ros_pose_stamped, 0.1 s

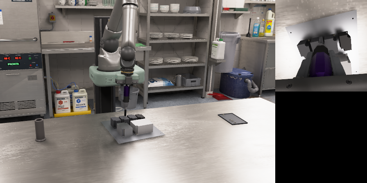R 427 -9 148, 6 -6 -100, 5 100 -5, 31. Base. Camera 1754 -410 595, -90 32 -29, 33 95 2
pose: {position: {x: 0.4272, y: -0.0087, z: 0.1479}, orientation: {x: 0.023, y: 0.999, z: -0.028, w: 0.032}}
gripper: {position: 0.0307}
base: {forward: 0.0000, left: 0.0000, turn_left: 0.000}

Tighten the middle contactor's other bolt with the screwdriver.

pose: {position: {x: 0.4258, y: -0.0079, z: 0.1489}, orientation: {x: -0.020, y: 0.999, z: -0.024, w: 0.037}}
gripper: {position: 0.0000}
